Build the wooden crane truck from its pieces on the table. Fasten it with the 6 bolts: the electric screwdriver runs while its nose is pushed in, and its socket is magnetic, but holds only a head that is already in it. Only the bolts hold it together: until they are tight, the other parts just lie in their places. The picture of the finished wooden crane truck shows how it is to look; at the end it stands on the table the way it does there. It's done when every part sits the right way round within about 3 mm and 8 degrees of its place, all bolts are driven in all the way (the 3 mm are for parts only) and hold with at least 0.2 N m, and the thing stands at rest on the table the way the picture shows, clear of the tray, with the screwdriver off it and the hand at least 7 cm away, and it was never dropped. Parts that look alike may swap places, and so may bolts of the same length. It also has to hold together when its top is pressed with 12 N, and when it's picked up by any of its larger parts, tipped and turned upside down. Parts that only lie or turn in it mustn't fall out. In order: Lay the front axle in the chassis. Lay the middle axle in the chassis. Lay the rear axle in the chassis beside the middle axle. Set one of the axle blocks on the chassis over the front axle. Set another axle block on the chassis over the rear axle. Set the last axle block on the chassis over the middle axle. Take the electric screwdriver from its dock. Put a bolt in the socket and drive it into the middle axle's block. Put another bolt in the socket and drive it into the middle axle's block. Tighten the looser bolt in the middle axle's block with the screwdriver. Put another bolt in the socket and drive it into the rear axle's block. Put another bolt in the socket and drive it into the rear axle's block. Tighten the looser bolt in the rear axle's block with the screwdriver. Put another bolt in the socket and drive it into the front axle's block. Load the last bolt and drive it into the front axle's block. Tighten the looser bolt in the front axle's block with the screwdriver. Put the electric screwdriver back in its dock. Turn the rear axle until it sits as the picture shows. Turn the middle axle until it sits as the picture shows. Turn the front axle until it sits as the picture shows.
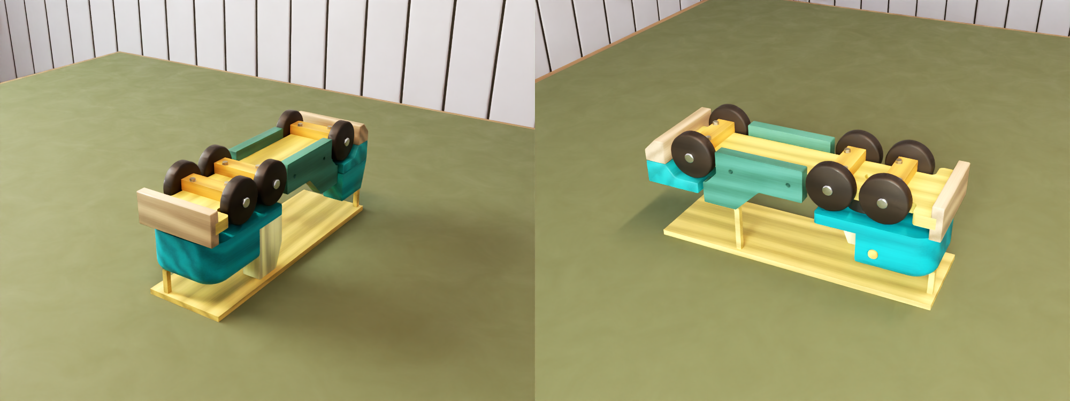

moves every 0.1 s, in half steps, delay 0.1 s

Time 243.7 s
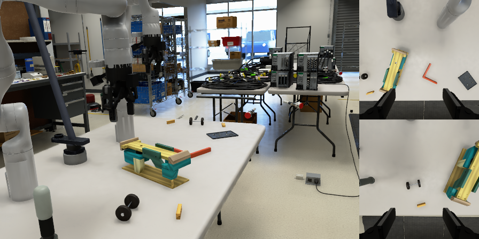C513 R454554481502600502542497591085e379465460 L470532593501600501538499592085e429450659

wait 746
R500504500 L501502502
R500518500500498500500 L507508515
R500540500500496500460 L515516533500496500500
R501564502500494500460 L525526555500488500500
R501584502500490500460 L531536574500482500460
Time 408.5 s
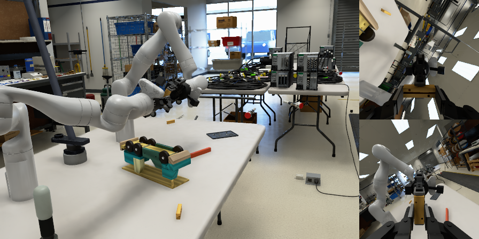C513 R484547543539505592577552464018e397531415 L485549545459499409548415480058e489477635

hold
hold
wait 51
R499500498 L501500504
R492500484 L508500518
R487500468498500501500 L516500535
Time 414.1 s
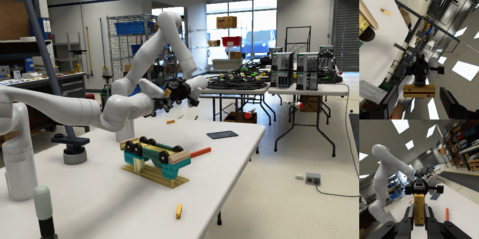C513 R483547543539505592577552464018e397531415 L485549545459499409548415480077e489477635

R488506460489500504500 L522500554
R488512466479500507500 L523502568501500497500
R496518470471500508500 L521510588504500492500
R500522481465498510500 L513514601509502489500
R504526486463498510500 L507516609513502483500
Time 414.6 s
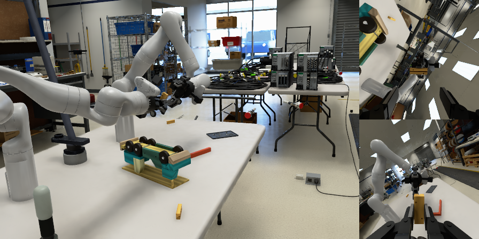C513 R481550534539521590575550456018e388508421 L491551564460502408545414478077e490475646

R506528492463498510500 L503518609516504478500e467468541
R508530493464498512500 L499520610518504473500
R509528495464498512500 L499522610518506473500
R509528495463498510500 L497524611520506472500
R509530495465498510500 L497524611521508474500
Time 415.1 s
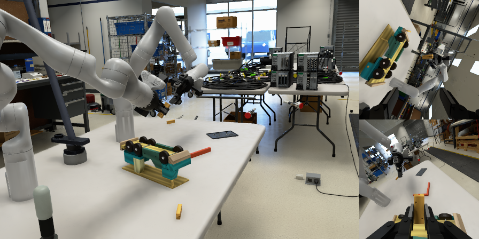C513 R483558532533553578571540442018e391483441 L491556593461524411526410465077e481467658

R509528497466498512500 L497522609521508474500
R508528497464498512500 L499524608521508474500
R508528497463498510500 L497526609521510474500
R508530497463498510500 L495526609521512476500
R508530497464498512500 L494526612521512476500
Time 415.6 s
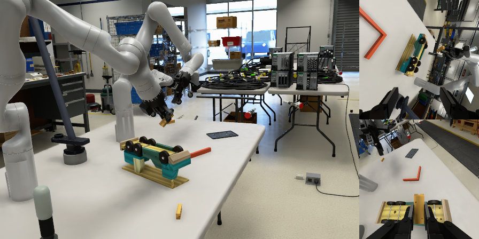C513 R485567531525577558569528433018e398470464 L490562622465548420502414448077e472462666

R508526499464498512500 L493528612521512476500
R508526499464498512500 L495528611521512476500
R506528500464496512500 L497528609521512476500
R506528500464496512500 L495528609522514478500e484494510
R506528498464496512500 L495530609523514480500
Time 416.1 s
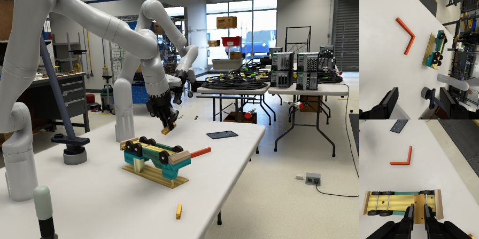C513 R487575531514594531569514429018e408467483 L488569652470568433478427435077e466459671

R506530498465496514500 L495530609522514478500
R504532499467496513500 L493530610522516478500
R504536501468498511500 L493530610525516479500
R503540501472498510500 L494530612525514481500
R501542502484498508500 L494532612523516482500
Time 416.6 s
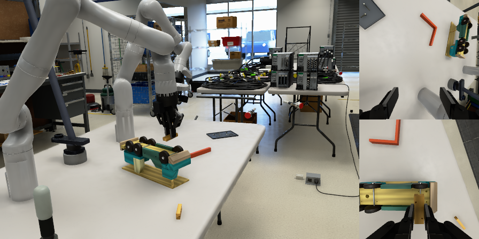C513 R488583530503600502570500428018e420471499 L486577681478585451457447427077e462458676

R501538502 L491534611524516483500
R500524500 L490534607526516483500
L492534606526516483500
R500500500 L492536606526518483500
L493538606525518485500
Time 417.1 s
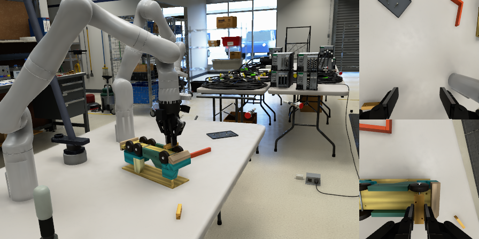C513 R488589530500600498570498429018e423473500 L484587710487595473440470426077e461459682

L493540606525516485500
L493544606527516487500
L490550602525514487500e514516535
L492554596520514491500
L493560578515508493500
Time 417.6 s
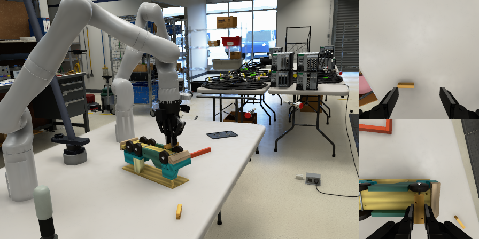C513 R488589530500600498570498429018e423473500 L482597735496600492428492431077e463462689

L498560556509504495500
L499554528
L501542510
L502524499502500499500
hold
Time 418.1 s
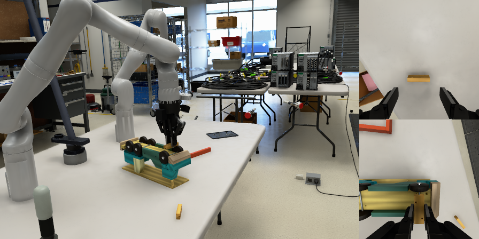C513 R488589530500600498570498429018e423473500 L481612747498600499425498434077e468469702

hold
hold
L500500500
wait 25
R500500500498498501500
R501502497496496501500
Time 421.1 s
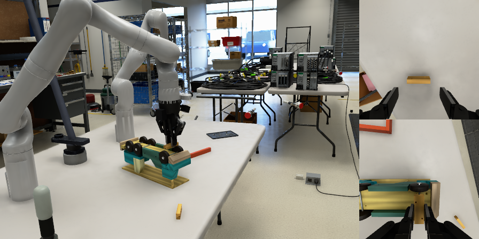C513 R488589530500600498571498429018e423473501 L481613747499600499425499434077e469469702

R502504499497496503500
R502506499
R501506502
R500508500
R498508501
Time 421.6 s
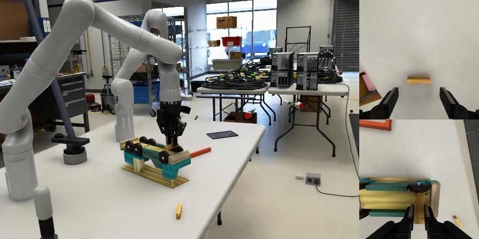C513 R488590530499600496572498431018e425475501 L481613747498600500425499434077e469469702

R500510500
R500510500
R500512500
R500510500
R500512500
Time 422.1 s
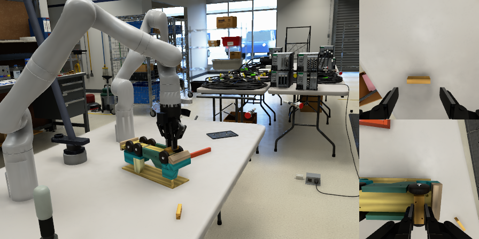C513 R488593530499600496572498431018e426476501 L481613747499600499425499434077e469469702

R500512500
R500510500
R500508500
R500506500
R500506500
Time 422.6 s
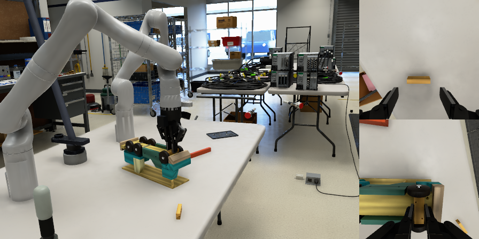C513 R488596530499600496572498431018e427476501 L481613747499600499425499434077e469469702

R500504500
R500504500
R498506501500504500500
hold
hold
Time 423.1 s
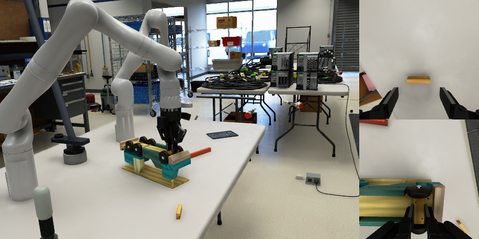C513 R488597530499600496571498429018e427477502 L481613747499600499425499434077e469469702

hold
R500500500
hold
hold
hold
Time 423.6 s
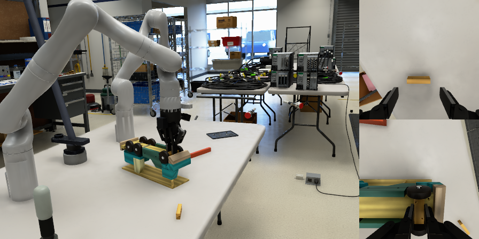C513 R488597530499600496571498429018e427476502 L481613747499600499425499434077e469469702

hold
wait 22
R500500500500500500515
R500500500500500500508
hold
hold
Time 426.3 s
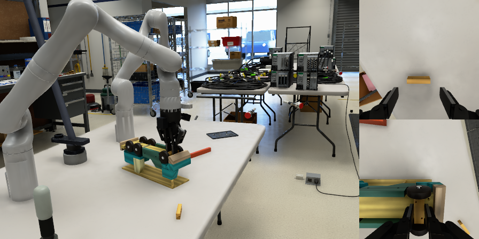C513 R488597530499600496571498429031e427477502 L481613747499600499425499434077e469469702

hold
hold
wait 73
L500512500
L500526500
L499538498
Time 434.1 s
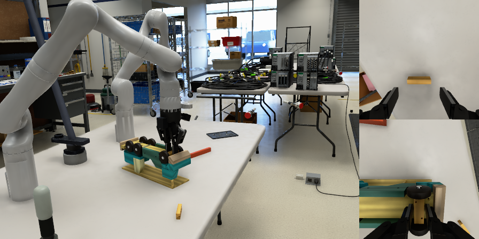C513 R488597530499600496571498429026e427477502 L481615747498600499425498434077e470471704

L501540502
L500538500
L500532500
L500518500
hold
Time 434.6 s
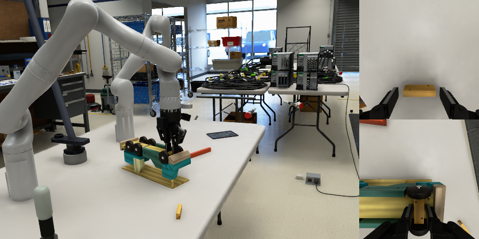C513 R488597530499600496571498429026e427476502 L481624747498600499425498434077e472475710

hold
L500500500500500500460
L500500500500500500460
L501500502500500500460
L501500502500500500460
L500502500500500500490
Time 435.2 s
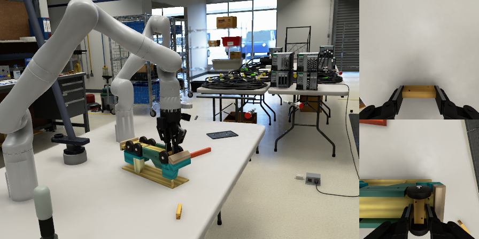C513 R488597530499600496571498429026e427476502 L481624747499600499425499434058e472475710

L500502500500500500490
L500502500500500500490
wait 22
L500498500
R500484500 L500484500
R498466501500502500500 L501464497
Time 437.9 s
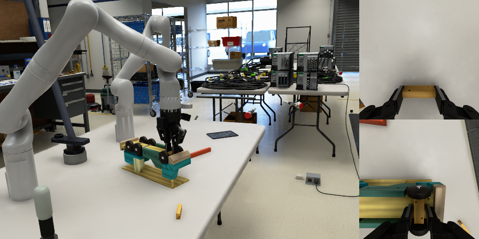C513 R488596530498600496571498429026e427476502 L481623747499600499425498434057e472474709

R501444502502506499500 L502444487
R497432503504514499508 L501434472498502501500
R496418506509532497500 L505430446493506504500e483460432
R495408510515550495500 L508432423489510506500
R492404509518560496500 L509440408485514507500
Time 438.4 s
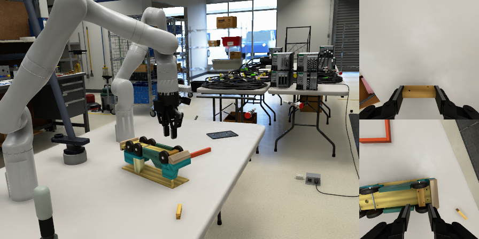C513 R487577531501600502553501415034e417468501 L482606736497600496422495438057e466464694

R489402512518562498500 L508444404482518508500
R490404514520562502500 L508450400477520508500
R492404513522562503500 L510450399477520508500
R489404516523562505500 L510454398477518506500
R487402517523560505500 L510454398477518506500
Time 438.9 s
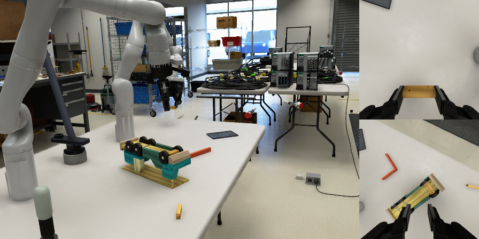C513 R485550535507598519497519402034e401460501 L484592710490597480414481453057e458458682

R487412519522554508500 L507456396476518504500
R492422515520548508500 L509456396476518504500
R494446519515532506500 L507460396476518504500
R496468518509518503500 L507460396475518502500
R502502518505508503500 L508462394475518502500
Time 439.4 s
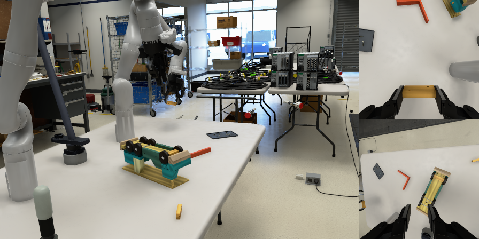C513 R483532539511595530462532413034e393456502 L486580683482591463408471473057e453455676

R505530515 L510462393477516499500
R505542515 L508462394477516499500
R506534513 L507462394475516500500
R503520508 L508462392474516498500e505500484
L510464391474516498500
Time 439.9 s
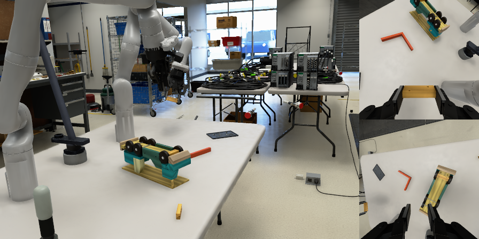C513 R485540543511595531460532414034e396457503 L487570655475582448406468494057e451454671

L508464392474514498500
L508466392474514498500
L508466392473514496500
L508468392473512496500
L508466392473510494500
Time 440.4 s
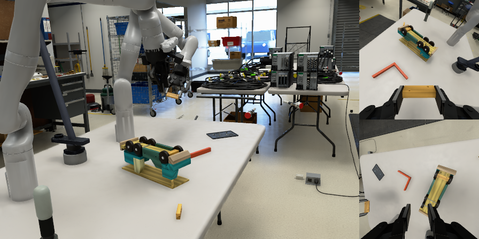C513 R485540543511595531461532414034e395457503 L489560626469570435405471513057e454454668

L505466391473512494500
L505468391473512494500
L505470391473510494500
L506472392473508494500
L504474393473508494500
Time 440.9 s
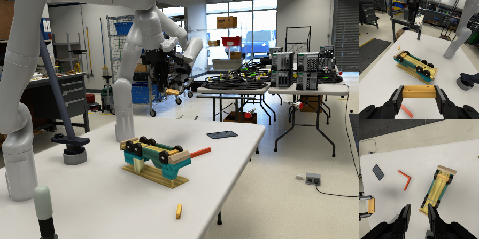C513 R485540543511595531461532414034e395457503 L490551597465555424406480529057e459456665

L503474391472508493500
L503476389472506493500
L501478390474506492500
L499482391477504493500
L493488393482502496500
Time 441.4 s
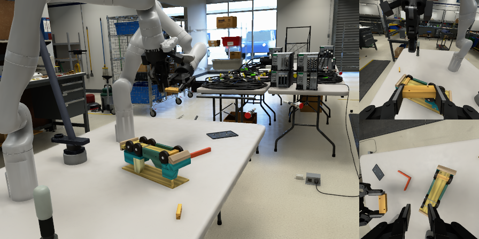C513 R485540543511595531461532414034e395457503 L490545569461539416408494540057e469460660

L488496396489500498500
L483508413493500498500
L479516431
L483520449
L485516461
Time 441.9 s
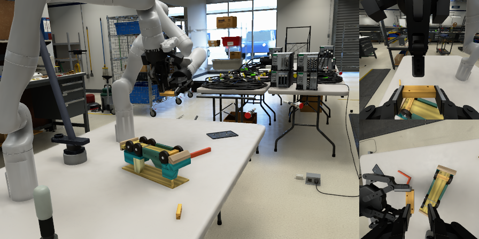C513 R485540543511595531461532414034e395457503 L485546549460534415409497541057e474463653

L493510479
hold
hold
hold
hold
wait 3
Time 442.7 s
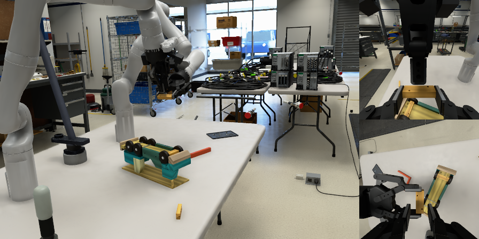C513 R485540543511595531461533414034e395457503 L484548545461534415409497540057e475464650

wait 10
R501506502
R502520506
R501532508
R501534510
R503524508500502500500
R501514504
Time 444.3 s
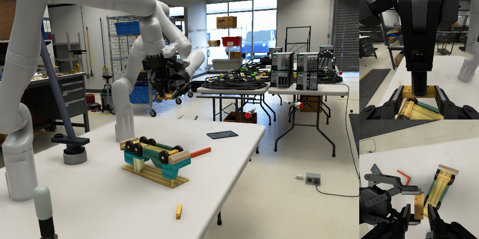C513 R485546544511595531460533414034e397458503 L484548545461534415409497540057e475464650

hold
hold
R500498500500500500466
hold
hold
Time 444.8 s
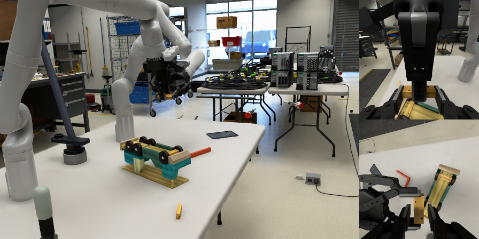C513 R485547545511595531460532414020e397458503 L484548545461535415409497540057e475464650

R500500500 L500500500
hold
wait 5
L500500500500500500519
hold
hold
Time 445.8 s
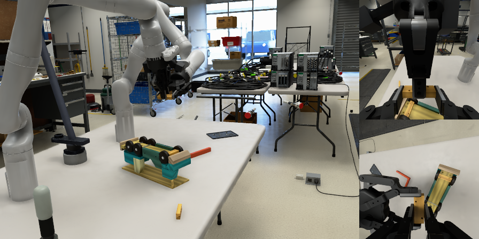C513 R485547545511595530460532414018e397458503 L484548545461534415409497541057e475464650

hold
hold
hold
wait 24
R500498500 L501500502
R498484494 L507494515
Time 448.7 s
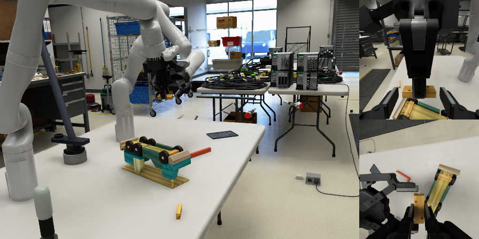C513 R485547545511595531460532414018e397458503 L484548545461534415409497541077e475464650

R495472491 L515488531
R490468489497498499500 L523484549
R483482493496492499500 L525482561500500500500
R475504502492482496500 L534486575
R468532513488470496500 L538492586e499498528
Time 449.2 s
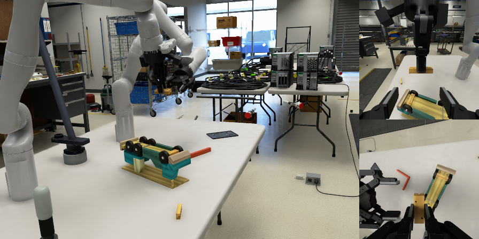C513 R481542543511595528466530411018e393456503 L490544558462535414408498540077e472462657

R463554521484456495500 L543500595
R461562522480446492500 L543504595
R460570524478442492500 L543510595
R462572524479440494500 L541512596
R464576525480438496500 L543512595
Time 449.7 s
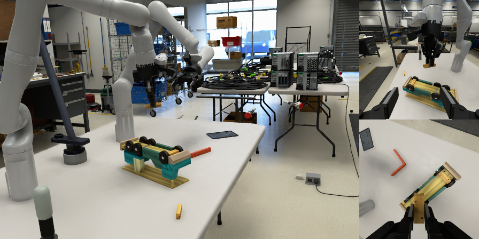C513 R472557549506598517508516402018e394456505 L500545581462535414408498540077e475463664

R465576522480438498500 L542514593
R469576521481438500500 L538514588
R472576518482440502500 L533512580
R477576514484450503500 L527508561
R483570512490462501500 L518506540
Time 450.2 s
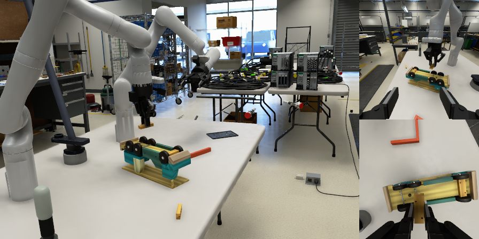C513 R463578554501600501561501420018e404460509 L510547604462535414408498540077e481468674

R491556505494480502500 L508502518
R496538501 L504502507
R499518498
R499506498
hold
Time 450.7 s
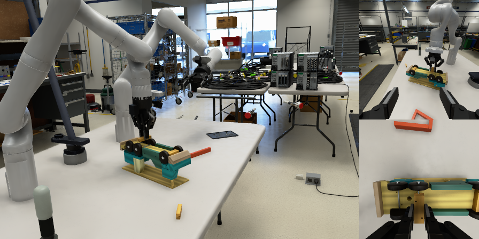C513 R461589555500600498570499429018e411464512 L512548608461534414408497540077e483470676

hold
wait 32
R499502503
R497502505499500498500
R497504505
R499504503
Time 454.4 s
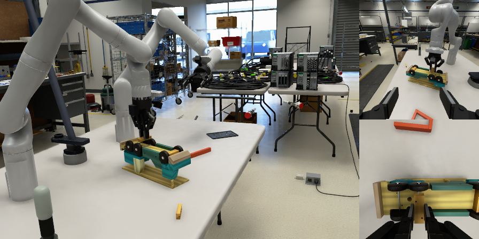C513 R461590556500600497570498429018e411464513 L512548608461534414408497540077e483470676

R500506500
R500508500
R500510500
R500512500
R500512500
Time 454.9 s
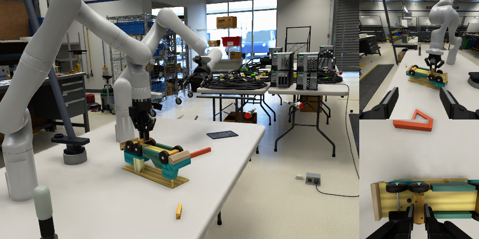C513 R461592556500600497570498429018e412465513 L512548608461534414408497540077e483470676

R500512500
R498512501
R498512501
R500510500
R502510499
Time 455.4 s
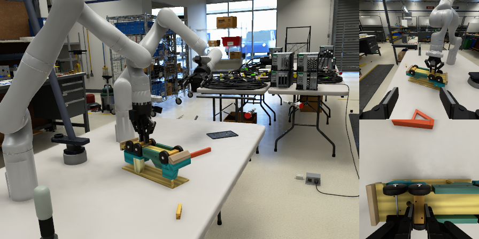C513 R460595556500600497570498429018e413466514 L512548608461534414408497540077e483470676

R500508500
R500506500
hold
R502502499
R502504499
